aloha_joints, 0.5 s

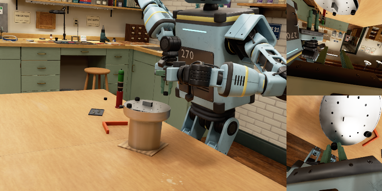R joints 133 -9 -123 110 -62 47 52, 282 62 248, -1 0 -100, 72 -70 0, 21. L joints 50 65 -45 105 -30 59 -82, 405 202 360, -1 -99 -14, 100 -1 0, 41. Torso joints 508. Base. Camera 1149 1226 572, -53 -82 -24, -85 52 8
[0.877, 1.138, -0.794, 1.839, -0.517, 1.030, -1.426, 0.37, 2.326, -0.162, -2.144, 1.915, -1.083, 0.818, 0.910, 0.19, 0.508, 0.000, 0.000, 0.000]

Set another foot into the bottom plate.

[0.878, 1.138, -0.794, 1.840, -0.518, 1.028, -1.424, 0.37, 2.316, -0.190, -2.173, 1.916, -1.117, 0.782, 0.949, 0.00, 0.508, 0.000, 0.000, 0.000]
